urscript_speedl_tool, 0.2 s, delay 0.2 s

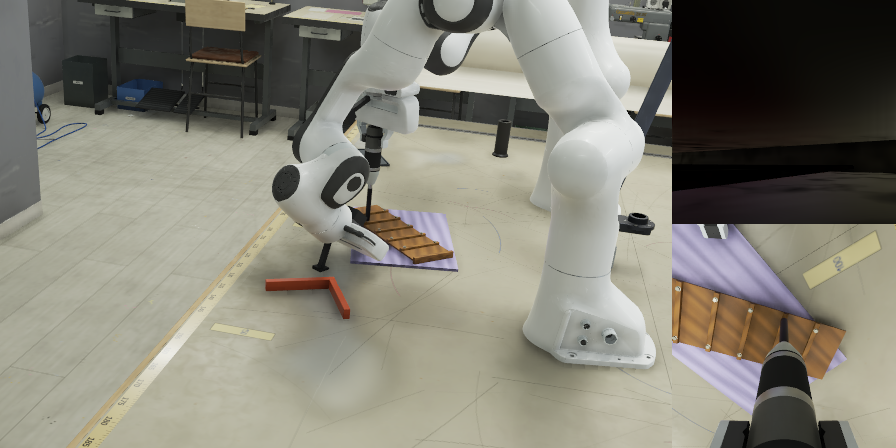R 115 488 1722, 0 100 1, -73 0 69, 37. L 95 679 1581, 55 65 53, -70 0 72, 0. Camera 701, 3 37 93, 100 -7 0

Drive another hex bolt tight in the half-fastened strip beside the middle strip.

speedl(in_tool([0.000, 0.001, 0.004, 0.00, 0.00, 0.00]), a=5) # right
rq_move(255) # right
speedl(in_tool([0.000, 0.000, 0.000, 0.00, 0.00, 0.00]), a=5) # left
rq_move(254) # left
